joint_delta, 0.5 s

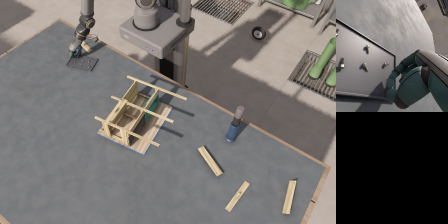R joints 44 44 -3 124 -37 -28 -1, 367 -257 15, -3 -16 -99, 99 -16 0, 0, tips 15 34 89, 16 45 91, 6 37 55. Torso joints 572. Base. Camera 1033 854 1138, -48 -35 -81, -60 80 1

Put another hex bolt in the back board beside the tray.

R582480540460245580529500t500502499i500497498m500500500 B500500500
